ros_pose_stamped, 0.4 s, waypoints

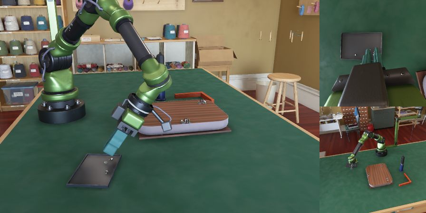R 180 -388 40, -57 4 -82, 6 100 0, 12. Camera 200 -1078 375, 15 94 -32, 99 -16 -1
pose: {position: {x: 0.1799, y: -0.3884, z: 0.0395}, orientation: {x: -0.028, y: -0.954, z: -0.010, w: 0.300}}
gripper: {position: 0.0119}

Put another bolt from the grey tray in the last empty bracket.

pose: {position: {x: 0.1779, y: -0.3872, z: 0.0201}, orientation: {x: -0.028, y: -0.954, z: -0.010, w: 0.299}}
